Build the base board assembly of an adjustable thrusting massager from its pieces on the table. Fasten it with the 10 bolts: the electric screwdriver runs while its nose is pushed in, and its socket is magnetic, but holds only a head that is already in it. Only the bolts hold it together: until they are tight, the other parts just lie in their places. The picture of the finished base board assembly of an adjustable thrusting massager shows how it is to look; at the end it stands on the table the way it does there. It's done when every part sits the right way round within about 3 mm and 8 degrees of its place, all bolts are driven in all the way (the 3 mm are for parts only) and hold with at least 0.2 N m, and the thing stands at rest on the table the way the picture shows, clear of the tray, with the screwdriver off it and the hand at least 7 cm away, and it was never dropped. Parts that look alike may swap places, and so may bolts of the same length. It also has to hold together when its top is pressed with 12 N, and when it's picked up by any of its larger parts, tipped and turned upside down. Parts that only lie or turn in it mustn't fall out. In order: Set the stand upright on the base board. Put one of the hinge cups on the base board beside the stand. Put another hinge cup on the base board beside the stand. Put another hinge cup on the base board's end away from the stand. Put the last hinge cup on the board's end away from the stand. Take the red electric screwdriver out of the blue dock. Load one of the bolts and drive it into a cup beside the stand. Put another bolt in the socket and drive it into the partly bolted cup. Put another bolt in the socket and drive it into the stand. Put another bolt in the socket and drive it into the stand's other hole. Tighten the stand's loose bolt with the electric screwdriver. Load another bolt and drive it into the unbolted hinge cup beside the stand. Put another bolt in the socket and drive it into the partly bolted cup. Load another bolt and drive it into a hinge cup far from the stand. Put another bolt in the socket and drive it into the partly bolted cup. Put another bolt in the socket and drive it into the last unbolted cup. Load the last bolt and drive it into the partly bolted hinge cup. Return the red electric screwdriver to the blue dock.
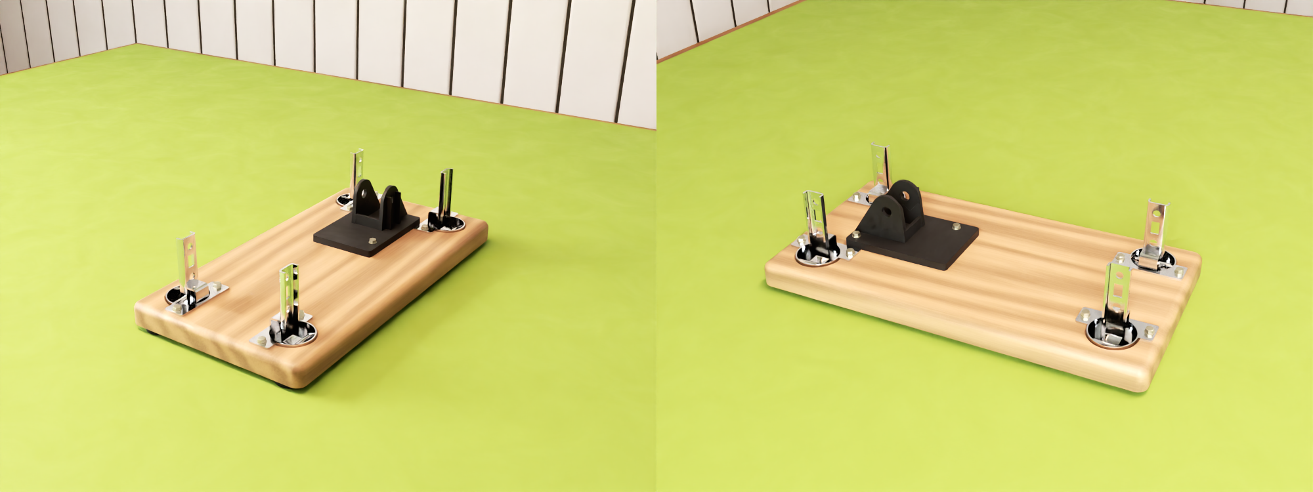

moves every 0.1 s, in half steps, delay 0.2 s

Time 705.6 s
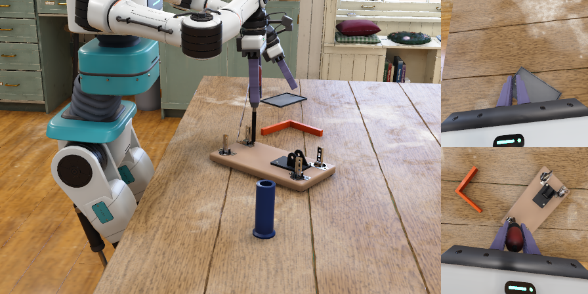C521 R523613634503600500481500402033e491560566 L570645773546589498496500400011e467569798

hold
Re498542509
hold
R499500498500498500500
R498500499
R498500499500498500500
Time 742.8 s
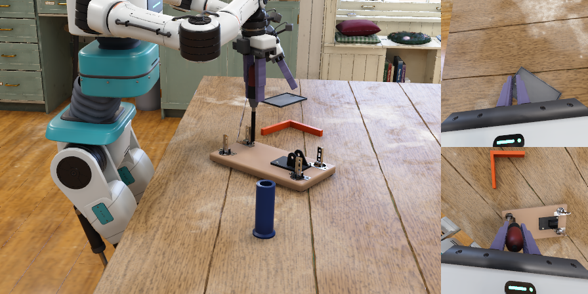C521 R522613633502600501557500418033e490561564 L570645773546589498496500400011e467570799

R502500499
R502500499
hold
hold
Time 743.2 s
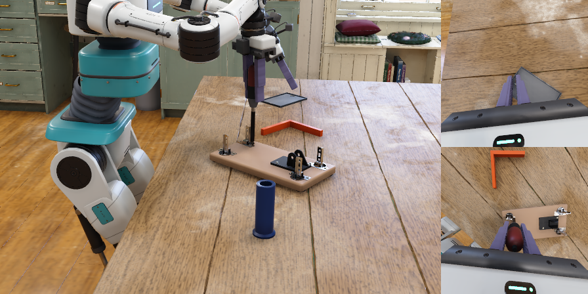C521 R522613633502600502557500418033e489561564 L570645773546589498496500400011e467570799

hold
hold
hold
Re500530506
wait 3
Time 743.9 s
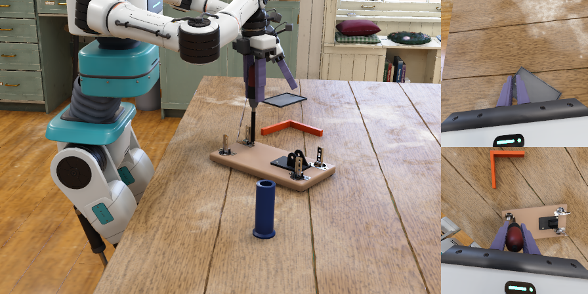C521 R522613633502600502557500418033e489564565 L570645773546589498496500400011e467570799

R499500498
R499500498500502500500
R498500501
hold
R496500501
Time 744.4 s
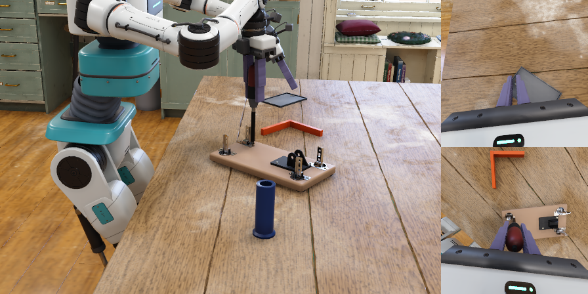C521 R522613633502600502556500417033e489565565 L570645773546589498496500400011e467570799

R498498499
hold
R501500498
R501500498
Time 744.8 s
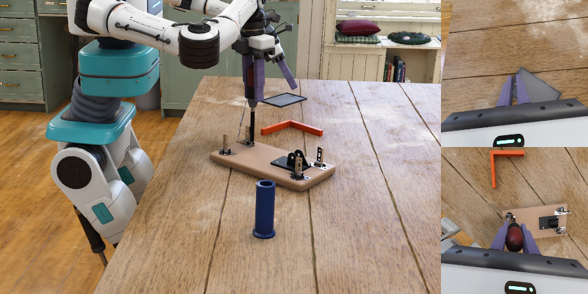C521 R521613633502600502556500417033e489565565 L570645773545589498496500400011e467570799

hold
R504500499
R502500501
R501500504
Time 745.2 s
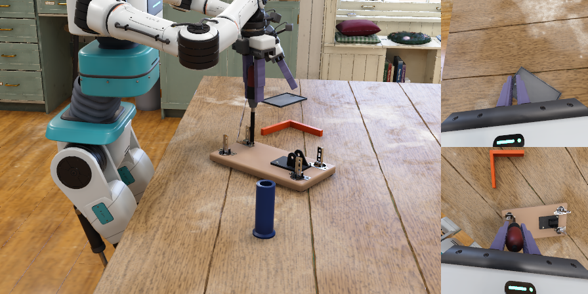C521 R522613632502600502556501417033e489565564 L570645773546589498496500400011e467570799

R499500504
R497498505
R496498501
R498500499
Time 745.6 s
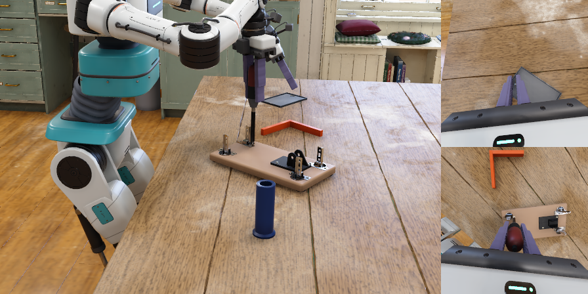C521 R522613633502600501556500417033e490565565 L570645773546589498496500400011e467570799

R499500496
R501500496
R503500495
R503500497
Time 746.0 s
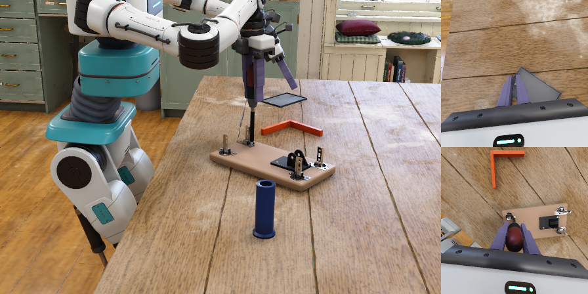C521 R521613633502600502556500417033e489565564 L570645773546589498496500400011e467570799

R504500501
R505500503
R502500506
R500498506
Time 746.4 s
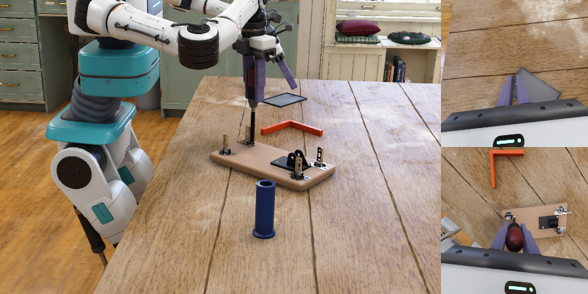C521 R522613632501600502556501417033e489565565 L570645773546589498496500400011e467570799

R499498502
R497500497
hold
R499500498
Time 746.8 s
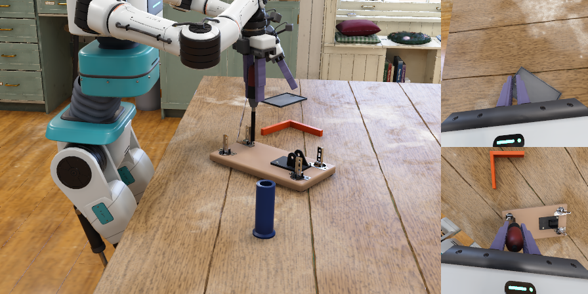C521 R522613633502600501556500417033e490565565 L570645773545589498496500400011e467570799

R502500499
R504500501
hold
hold
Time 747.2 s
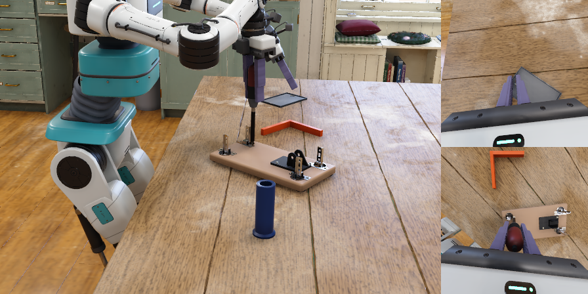C521 R522613633502600502556501417033e489565565 L570645773546589498496500400011e467570799

hold
hold
Re498510501
hold
hold
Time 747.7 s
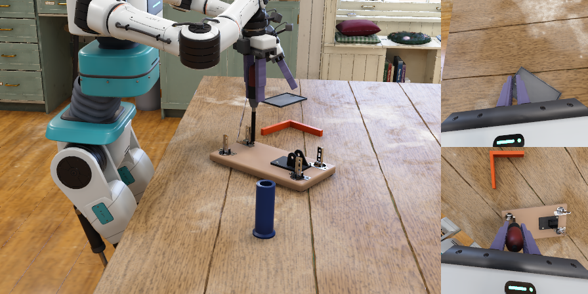C521 R522613633502600502556500417033e490565565 L570645773546589498496500400011e467570799

hold
R500498500e501488496
R500494500
R500492500e499482496
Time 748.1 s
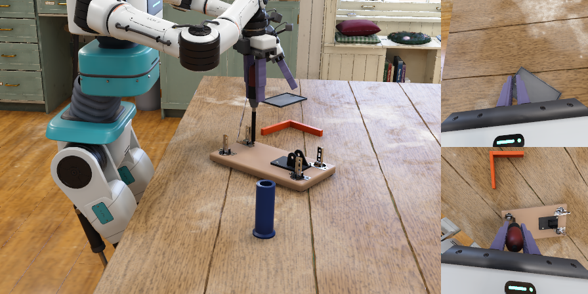C521 R522613633502600502556500417033e490566565 L570645773546589498496500400011e467570798

R500492500
R500494500
hold
hold
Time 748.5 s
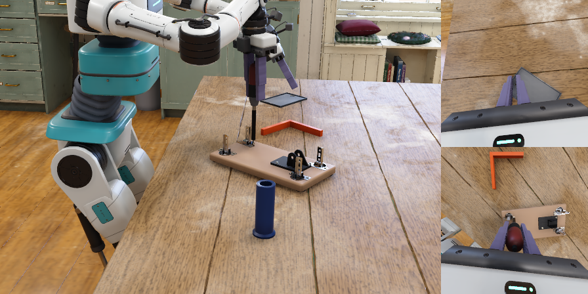C521 R522612633502600502556500417033e490562565 L570644773546589498496500400011e467569798

hold
hold
hold
hold
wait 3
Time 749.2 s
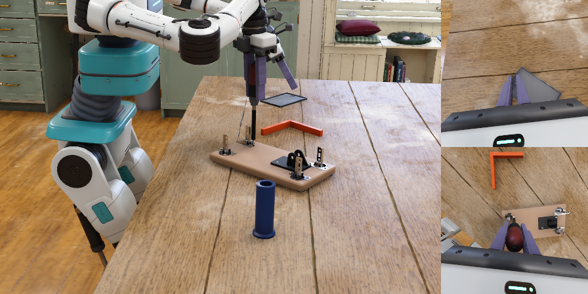C521 R522612633502600502556500417033e490563565 L570645773546589498496500400011e467569798

hold
hold
hold
hold
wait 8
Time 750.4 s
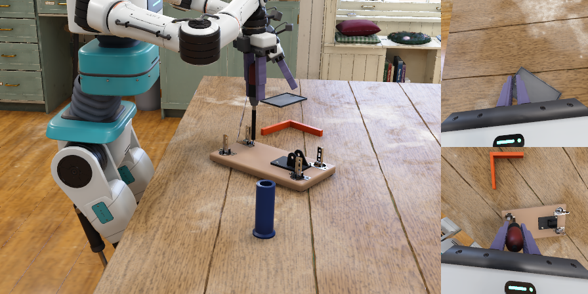C521 R522612633502600502556500417033e490563565 L570645773546589498496500400011e467569798

R496502499
R493506498500498500500
R497506497
R502504499
R502504501
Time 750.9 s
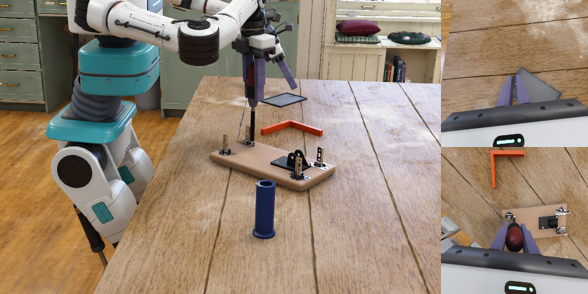C521 R522613632502600502557500418033e489563564 L570645773546589498496500400011e467569798

R499502504
R497502505
R494500502502500499500
hold
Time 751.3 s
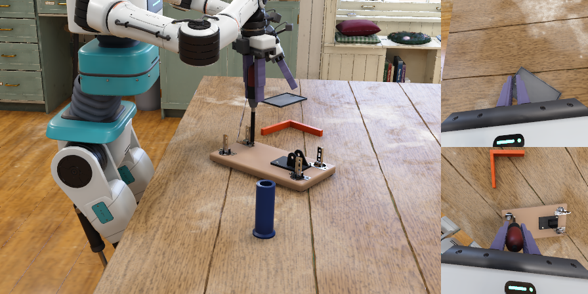C521 R522613633502600501557500418033e489563565 L570645773546589498496500400011e467569798

R497500495
R499500496
R503500495
R506500498
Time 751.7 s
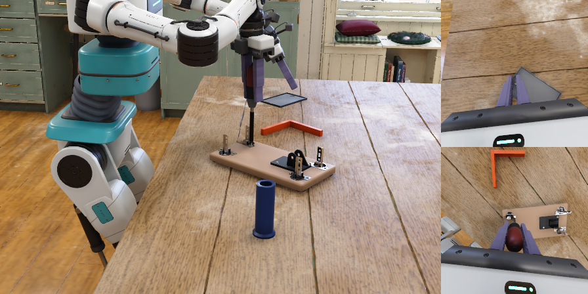C521 R521613632502600502557500418033e489563564 L570645773546589498496500400011e467569798

hold
R503498503
R501496504
R499498502
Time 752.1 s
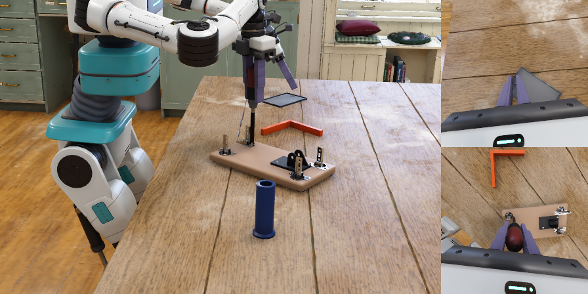C521 R522613632502600502557501418033e489563564 L570645773545589498496500400011e467569798

R497500503
R496500501
R498500499
R499500496
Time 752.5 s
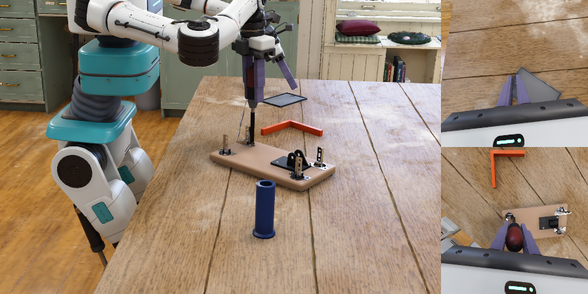C521 R521613633502600502557500418033e489563564 L570645773546589498496500400011e467569798

hold
R502500499
hold
R502500501
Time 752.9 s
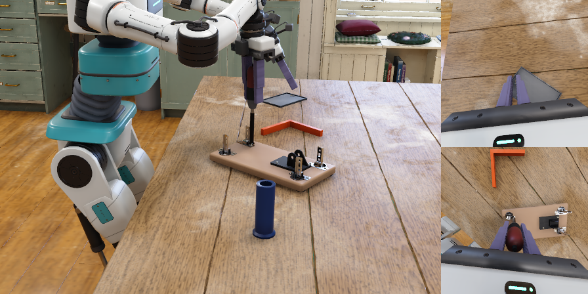C521 R521614632502600502557501418033e489564564 L570645773546589498496500400011e467569798

hold
R501500502
R502500501
R504500501
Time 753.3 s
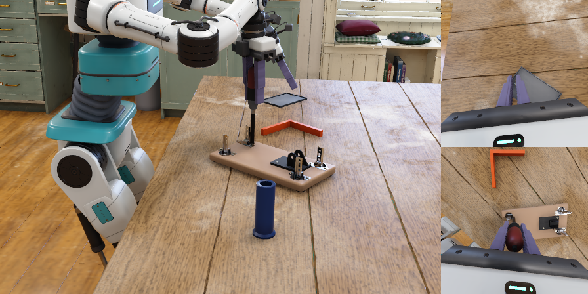C521 R522614632502600502557501418033e489564564 L570645773546589498496500400011e467569798

R507500502
R505500503
R501500504
R497500503
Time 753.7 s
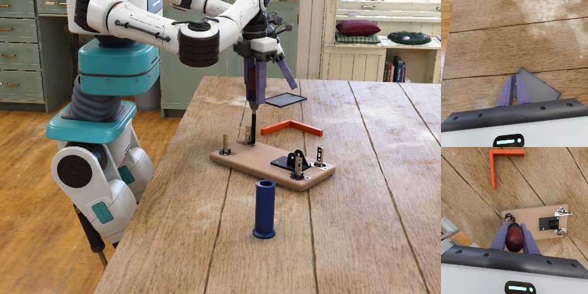C521 R523615633501600502557501418033e489564565 L570645773546589498496500400011e467569798

hold
R496500499
R497500497
hold
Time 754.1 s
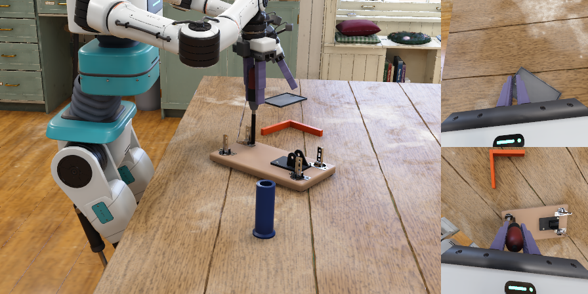C521 R522615633502600501557500418033e489564565 L570645773546589498496500400011e467569798

R503500497
R504500499
R504500501
R503498503
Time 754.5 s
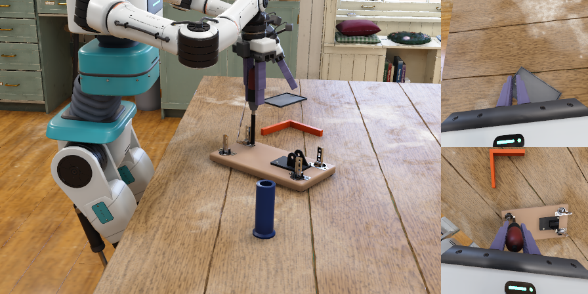C521 R522615632502600502557501418033e489564564 L570645773546589498496500400011e467569798

R501500504
hold
R499498502
R498498501
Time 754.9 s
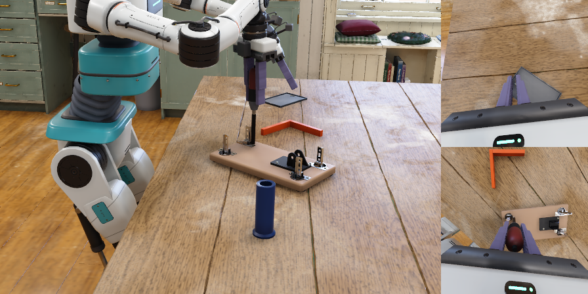C521 R522615633502600501557500418033e489564565 L570645773546589498496500400011e467569798

R498500499
R499500498
hold
R502500499
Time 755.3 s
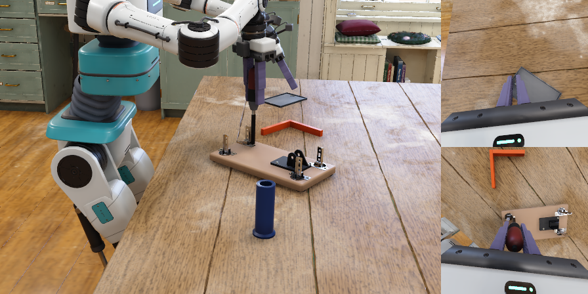C521 R522615633502600502557500418033e489564564 L570645773546589498496500400011e467569798

hold
R502500501
hold
R501500502
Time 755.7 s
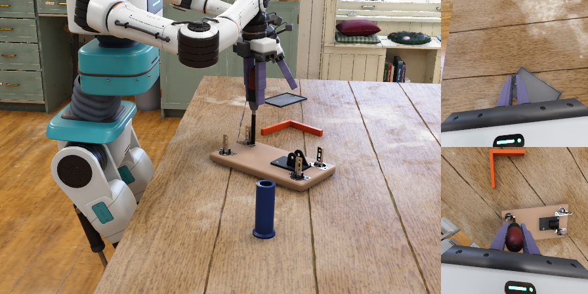C521 R522615633502600502557501418033e489564564 L570645773546589498496500400011e467569798

R499498502
hold
R500500500
hold
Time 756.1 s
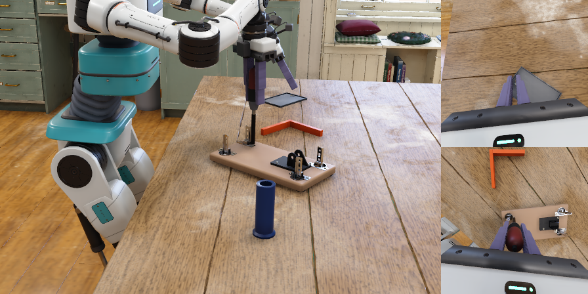C521 R522615633502600502557500418033e489564565 L570645773546589498496500400011e467569798

hold
hold
hold
Re499522502
hold
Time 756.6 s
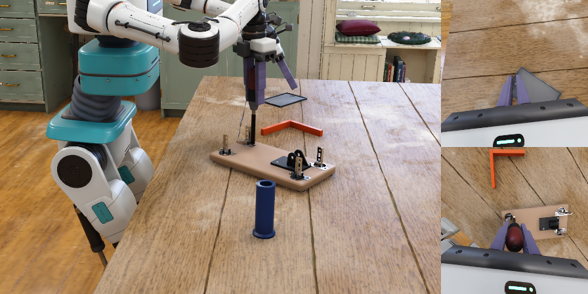C521 R522615633502600502557500418033e489564565 L570645773546589498496500400011e467569798

hold
hold
hold
hold
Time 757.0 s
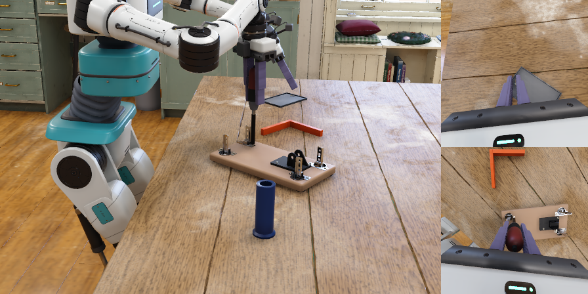C521 R522615633502600502557500418033e489567565 L570645773546589498496500400011e467570798

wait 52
R502496499
R502496501
R502498501
R501502502
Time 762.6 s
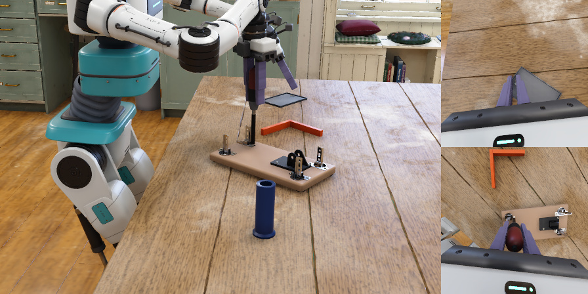C521 R522615633502600502557500418033e489567565 L570645773545589498496500400011e467570798

R502504501
hold
R502500501
hold
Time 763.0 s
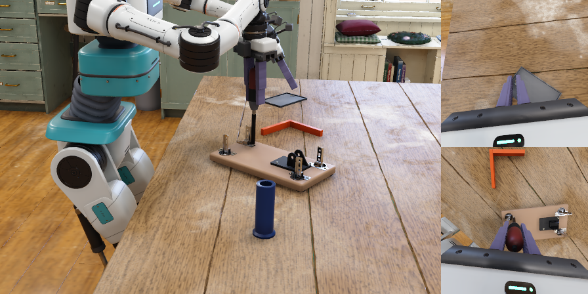C521 R522615633501600501557500418033e490567566 L570645773546589498496500400011e467570798

R500500500
R498500499
hold
R500500500
R502500501
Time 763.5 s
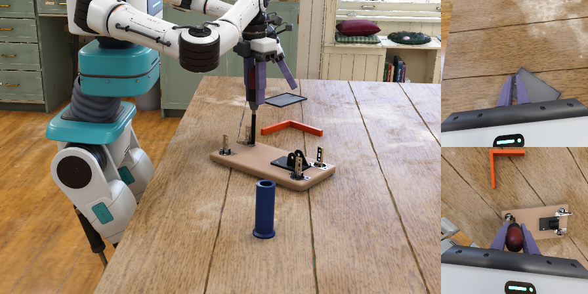C521 R522615633502600502557500418033e489567565 L570645773546589498496500400011e467570798

hold
hold
hold
hold
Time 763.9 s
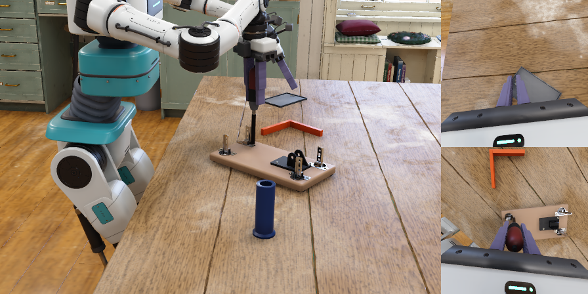C521 R522615633502600502557500418033e489567565 L570645773546589498496500400011e467570798

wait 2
R500502500
R499506498
R500508500
R500508500
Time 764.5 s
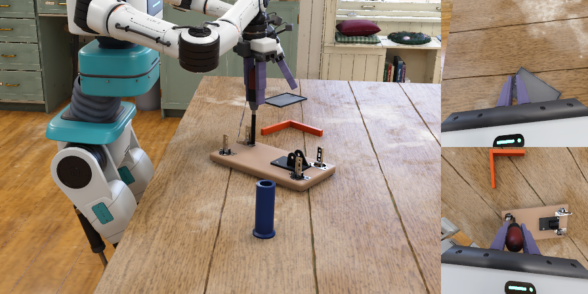C521 R522615633502600502557500418033e489567565 L570645773546589498496500400011e467570798

R500508500
R500508500
R500508500
R502510499
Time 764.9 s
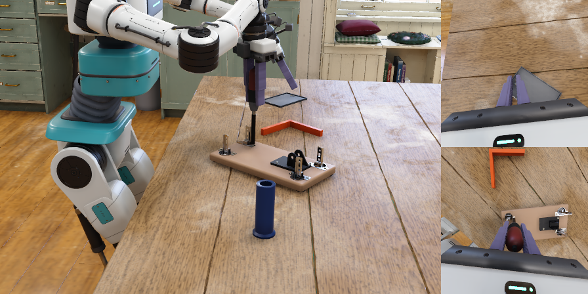C521 R522615633502600502557500418033e489567565 L570645773546589498496500400011e467570798

hold
hold
hold
R502508501
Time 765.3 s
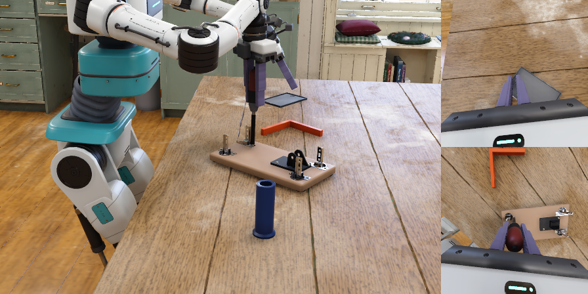C521 R522616633501600502557501418033e489567565 L570645773546589498496500400011e467570798

R502510501
hold
hold
hold
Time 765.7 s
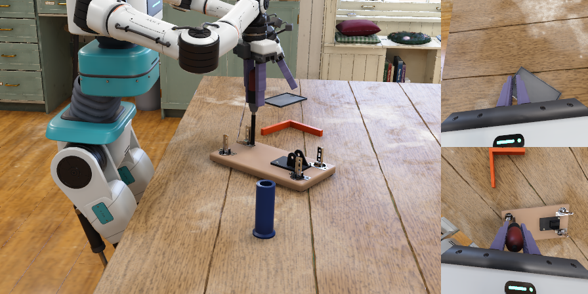C521 R522616633501600501557501418033e489567565 L570645773546589498496500400011e467570798

R502510499
hold
hold
hold
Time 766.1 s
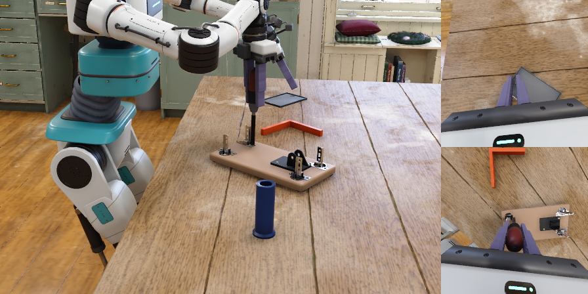C521 R522616633501600502557501418033e489567565 L570645773546589498496500400011e467570798

hold
R502510499
hold
hold
